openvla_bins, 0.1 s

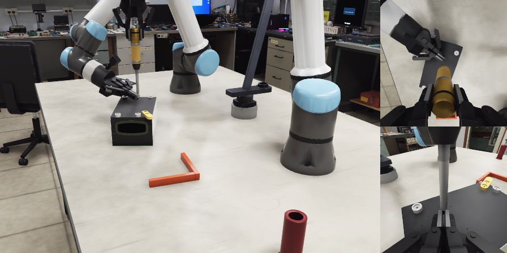R -200 -111 1244, 84 49 -22, -42 33 -85, 2. L -178 -301 1159, 0 93 36, 95 -11 28, 30. Camera 471, 1 -93 -36

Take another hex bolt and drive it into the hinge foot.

128 128 128 128 128 128 1 128 128 128 128 111 121 1
